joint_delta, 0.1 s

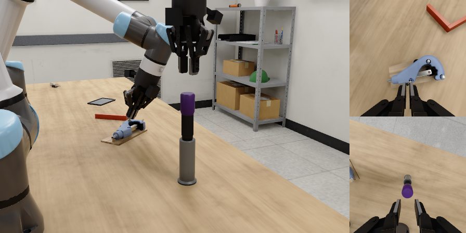R joints -10 -12 109 96 90 -27, 475 -357 1055, 0 0 -100, 30 -96 0, 28. L joints 35 30 86 91 90 149, 437 -5 854, -36 23 -90, 87 44 -23, 6. Camera 148 -1066 1163, 37 89 -29, 92 -38 0

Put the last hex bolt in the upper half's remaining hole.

L485497499489468446494
